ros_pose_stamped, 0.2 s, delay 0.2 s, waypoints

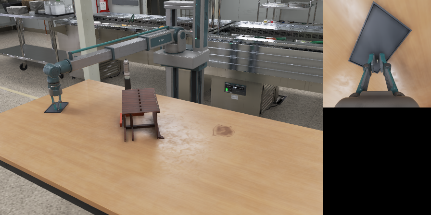R 1037 -208 19, -4 -7 -100, -88 47 0, 13. Base. Camera 2161 1266 763, -76 -50 -40, -54 84 -3
pose: {position: {x: 1.0370, y: -0.2080, z: 0.0189}, orientation: {x: 0.513, y: -0.858, z: 0.019, w: 0.036}}
gripper: {position: 0.0127}
base: {forward: 0.0000, left: 0.0000, turn_left: 0.000}

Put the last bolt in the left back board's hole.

pose: {position: {x: 1.0369, y: -0.2080, z: 0.0180}, orientation: {x: 0.512, y: -0.858, z: 0.024, w: 0.041}}
gripper: {position: 0.0067}
base: {forward: 0.0000, left: -0.0004, turn_left: 0.000}
